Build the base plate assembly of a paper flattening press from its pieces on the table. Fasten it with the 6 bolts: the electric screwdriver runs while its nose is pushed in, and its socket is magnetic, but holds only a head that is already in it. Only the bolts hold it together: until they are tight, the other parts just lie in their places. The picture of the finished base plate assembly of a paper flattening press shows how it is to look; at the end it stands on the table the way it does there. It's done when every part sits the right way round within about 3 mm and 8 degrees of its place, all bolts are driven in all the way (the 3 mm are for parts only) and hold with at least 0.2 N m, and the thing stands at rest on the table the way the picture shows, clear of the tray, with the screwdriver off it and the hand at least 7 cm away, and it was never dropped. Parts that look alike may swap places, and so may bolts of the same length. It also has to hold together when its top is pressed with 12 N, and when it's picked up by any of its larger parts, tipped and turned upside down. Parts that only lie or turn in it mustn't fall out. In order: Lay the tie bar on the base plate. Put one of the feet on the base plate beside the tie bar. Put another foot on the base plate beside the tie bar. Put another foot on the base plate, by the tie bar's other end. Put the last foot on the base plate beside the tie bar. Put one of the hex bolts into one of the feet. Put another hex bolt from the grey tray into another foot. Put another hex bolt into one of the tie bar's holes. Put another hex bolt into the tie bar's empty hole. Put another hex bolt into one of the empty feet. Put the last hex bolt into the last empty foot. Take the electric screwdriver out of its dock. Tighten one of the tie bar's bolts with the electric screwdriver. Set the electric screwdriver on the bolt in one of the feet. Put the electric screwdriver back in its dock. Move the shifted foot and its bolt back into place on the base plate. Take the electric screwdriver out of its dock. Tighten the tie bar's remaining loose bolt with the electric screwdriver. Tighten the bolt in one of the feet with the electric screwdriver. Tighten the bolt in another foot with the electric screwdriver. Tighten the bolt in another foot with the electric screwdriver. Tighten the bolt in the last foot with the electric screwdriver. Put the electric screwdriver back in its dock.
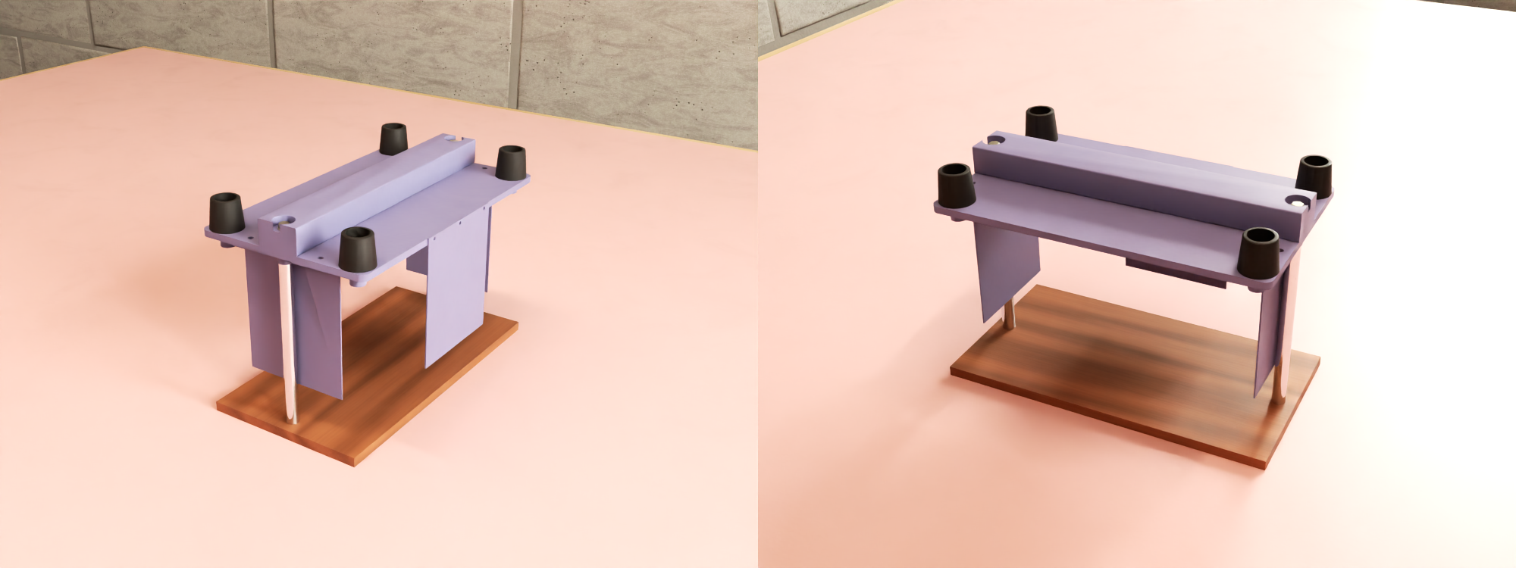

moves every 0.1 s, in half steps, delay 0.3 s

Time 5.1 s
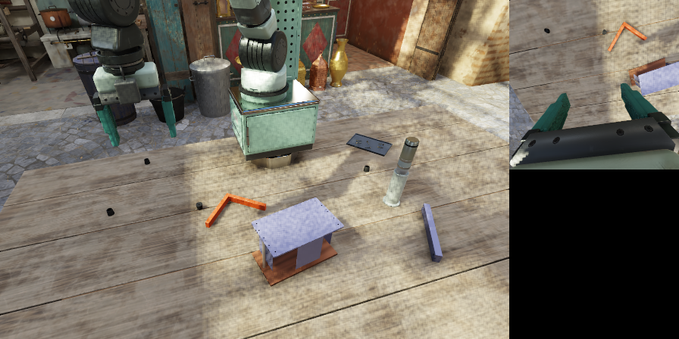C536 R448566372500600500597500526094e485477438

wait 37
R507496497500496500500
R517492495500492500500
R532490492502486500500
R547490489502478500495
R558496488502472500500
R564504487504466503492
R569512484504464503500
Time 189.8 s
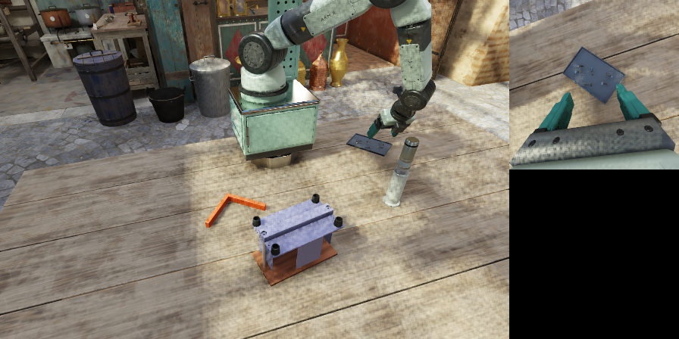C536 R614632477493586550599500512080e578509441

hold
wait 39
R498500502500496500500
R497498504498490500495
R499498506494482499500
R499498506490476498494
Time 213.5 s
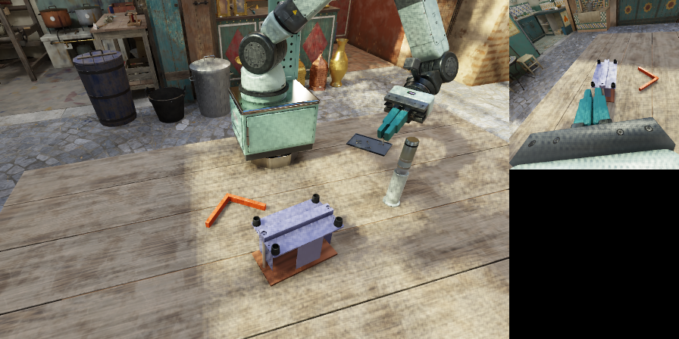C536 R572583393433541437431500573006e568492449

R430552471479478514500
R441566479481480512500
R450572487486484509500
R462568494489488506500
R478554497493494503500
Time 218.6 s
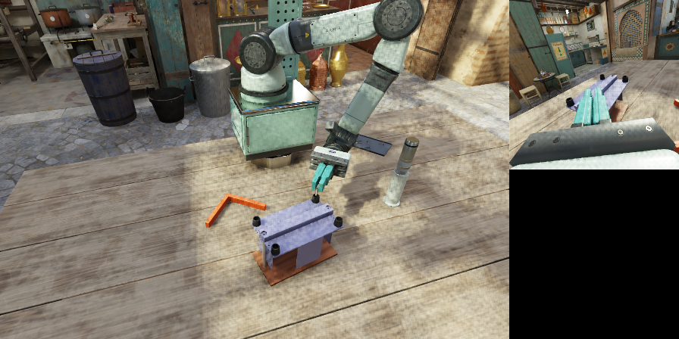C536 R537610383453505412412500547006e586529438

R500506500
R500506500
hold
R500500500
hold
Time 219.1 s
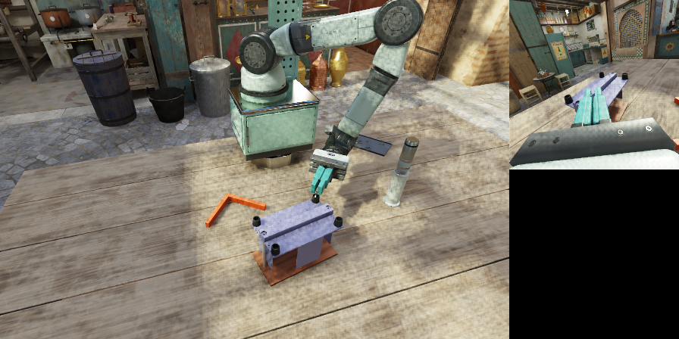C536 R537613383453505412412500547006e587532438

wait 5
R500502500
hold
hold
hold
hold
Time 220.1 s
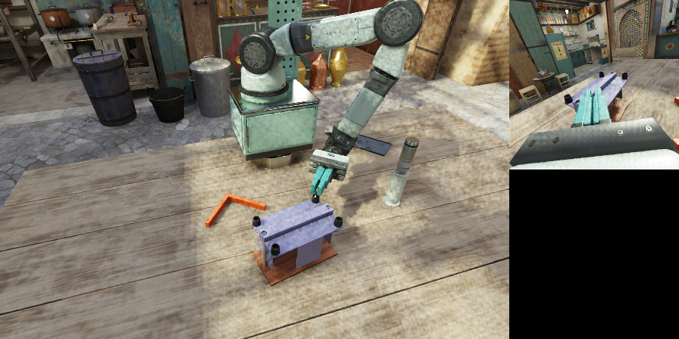C536 R537613383453504412412500547006e587532438

hold
hold
R500500500
hold
R500498500
hold
R502502500
R502504500
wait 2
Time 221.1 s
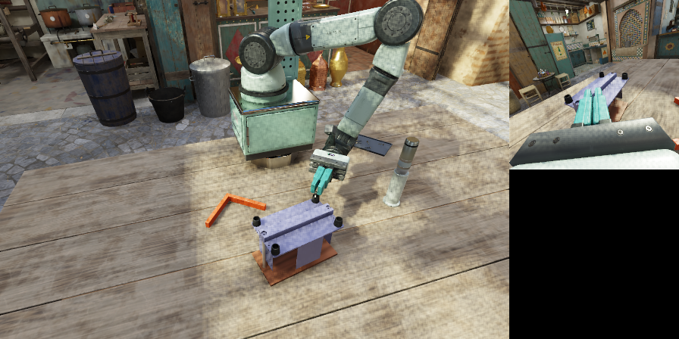C536 R537613383453505412412500547006e587531438

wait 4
R500500500
hold
R500498498
hold
R500502500
R500504500
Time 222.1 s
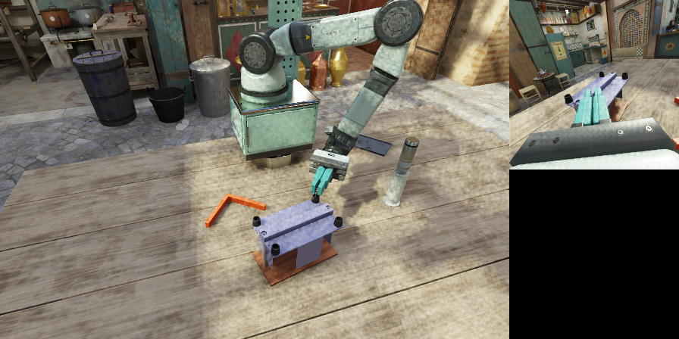C536 R537613383453505412412500547006e587532438

R502502500
hold
R500500502
R498500502
R496500499
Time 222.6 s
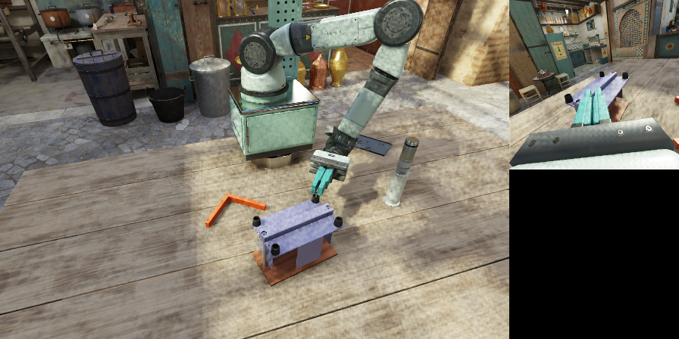C536 R537613383453505412412500547006e587532438

hold
R501500496
R503500496
R502500500
hold
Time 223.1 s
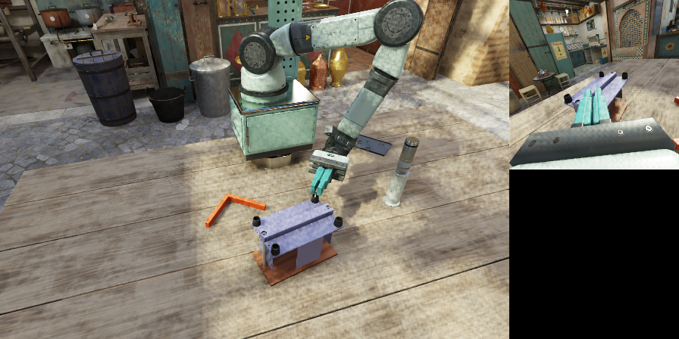C536 R537613383453505412412500547006e587532438

R500500502
hold
hold
hold
Re507504514
R500502500
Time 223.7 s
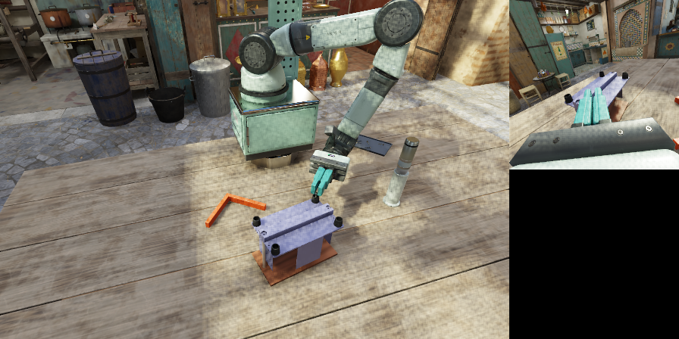C536 R537613383453505412412500547006e587532438

R500508500
R500510500
R500508500
hold
hold
hold
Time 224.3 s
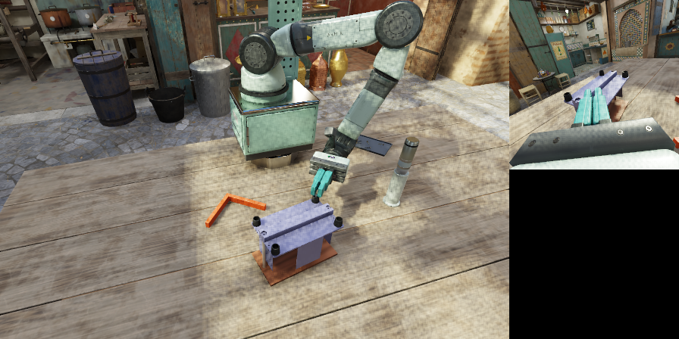C536 R537614383453504412412500547006e588534439

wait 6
R500504500502500498514
R500504500502500498504
hold
R500504502500500500500
hold
hold
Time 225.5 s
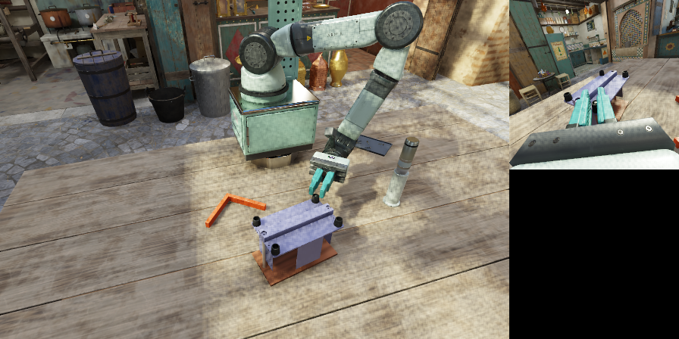C536 R537614383453504412412500547020e588534439

hold
hold
hold
hold
hold
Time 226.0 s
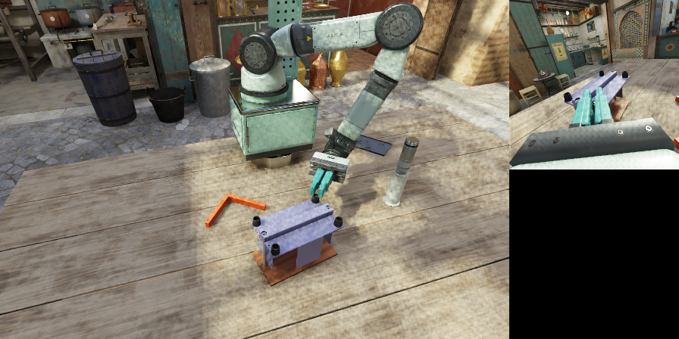C536 R537614383453503412412500547010e588535439

hold
hold
hold
hold
hold
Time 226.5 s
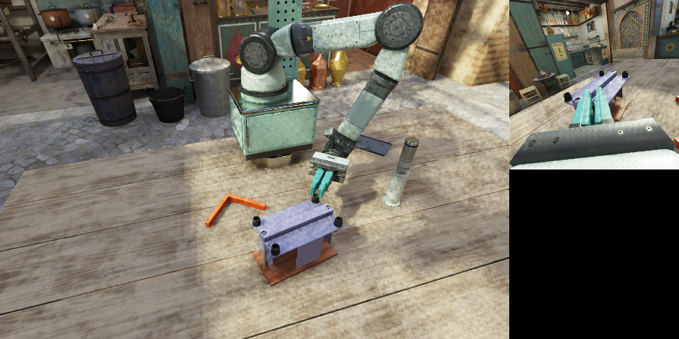C536 R537614383453503412412500547010e588535439

hold
hold
hold
hold
hold
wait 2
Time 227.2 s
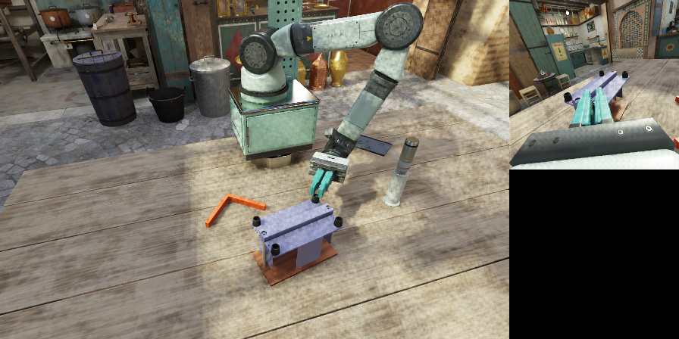C536 R537614383453503412412500547010e588535439

hold
hold
hold
hold
hold
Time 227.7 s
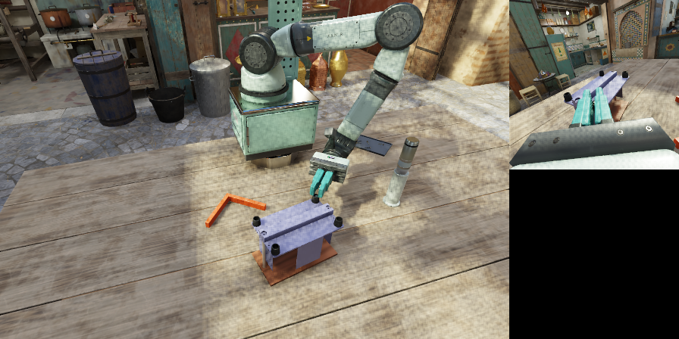C536 R537614383453503412412500547010e588535439

hold
hold
hold
hold
hold
hold
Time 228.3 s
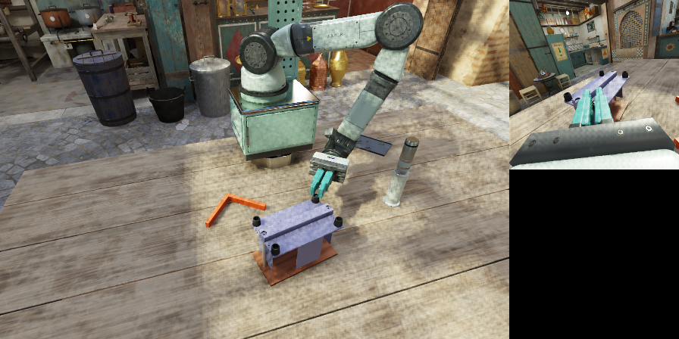C536 R537614383453503412412500547010e588535439

hold
hold
hold
hold
hold
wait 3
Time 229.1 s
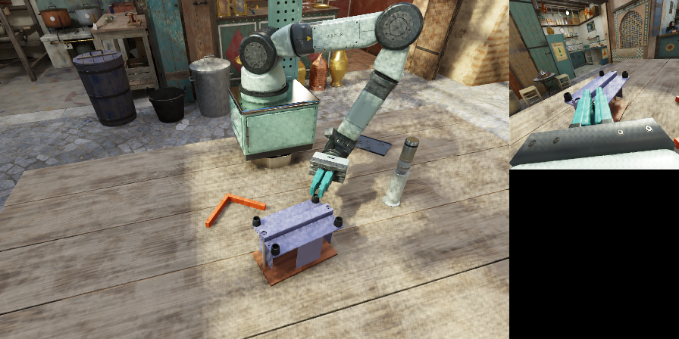C536 R537614383453503412412500547010e588535439

hold
hold
hold
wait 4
R502502500
R502494500502500498500
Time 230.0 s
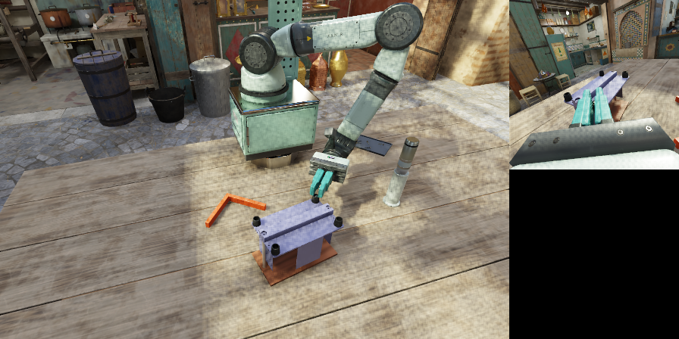C536 R537614383453503412412500547010e588535439

R506478501502498498500
R513456505502498498500
R525438509502498498504
R540430514504496499500
R553434521504494499503
R568440527507492497500
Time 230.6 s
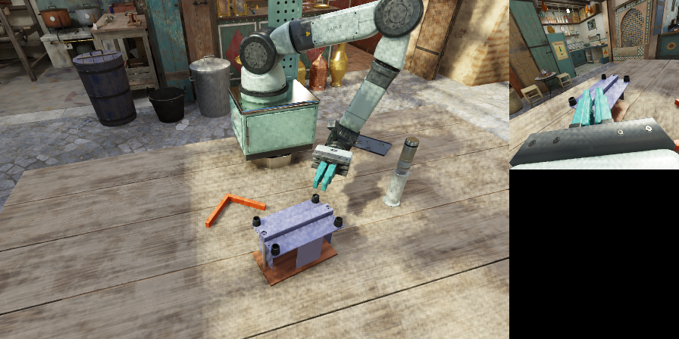C536 R539608384454506411411500546010e587528441

R579448531507490497500
R584458536507490495500
R586466540507490495503
R583474550509488498500
R581480560509488498505
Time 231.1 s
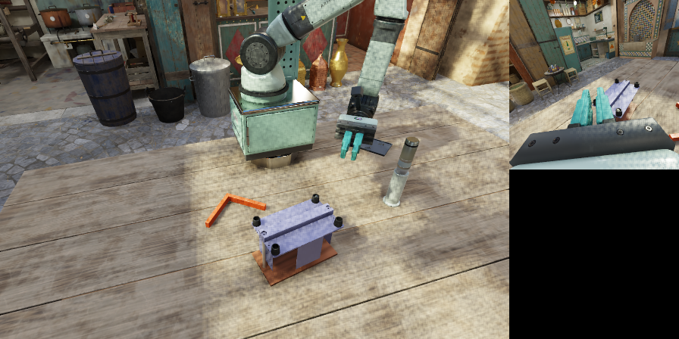C536 R557591391461512409408500539013e580505453

R579484562509488496500
R578490567509488496507
R572498574509490498500
R563506579509490498500
R560510582509488498500
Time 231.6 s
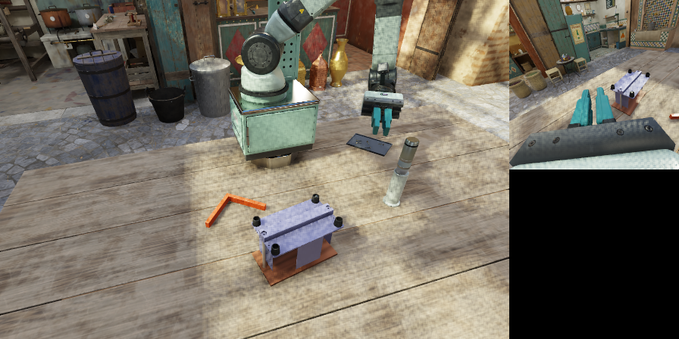C536 R580585407472521406404500529014e575494465

R558514586509488498503
R551516586509490498500
R547518588511490498500
R544520591511488498500
R540524592509488498503
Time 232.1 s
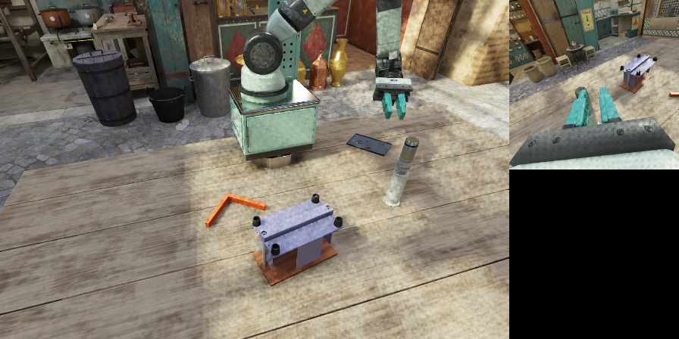C536 R598588432483530406402500518023e577495478

R534528589508490500500
R530534592510490500500
R522538588510490500500
R515544583508490500503
R511554582508490500500
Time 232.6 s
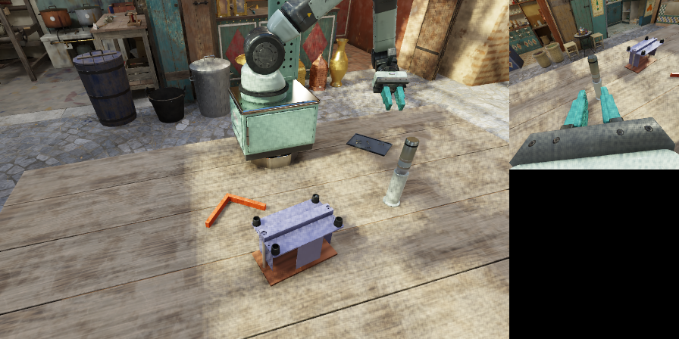C536 R608594455492538408400500509026e580499486

R505562583508490500500
R500570580508492500500
R497576573506492499500
R497580563506492499500
R498584549506494499503
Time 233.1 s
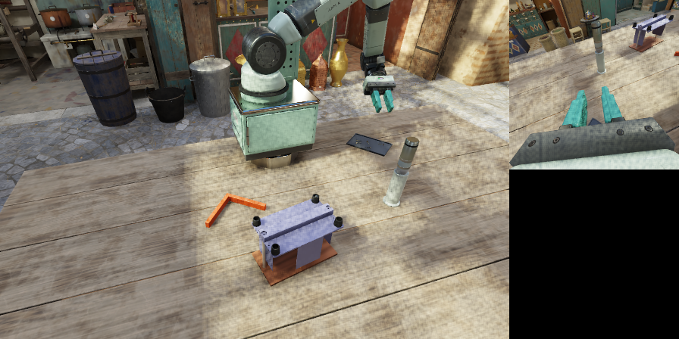C536 R611608478500545411400500499029e585509498

R498588536504496499500
R497586526
R499576516502498500500
R503558507
R502538502
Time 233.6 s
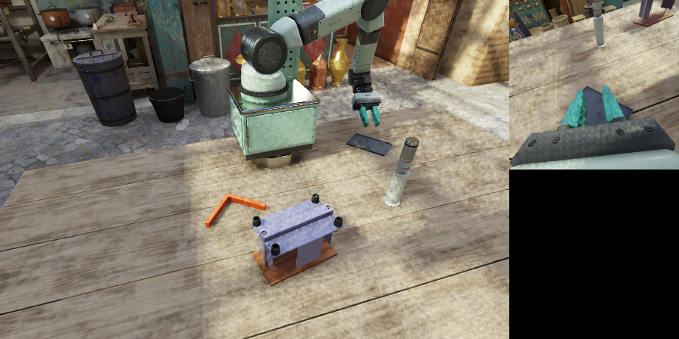C536 R610631492505549413400500494032e590528510

R500520502
hold
hold
hold
hold
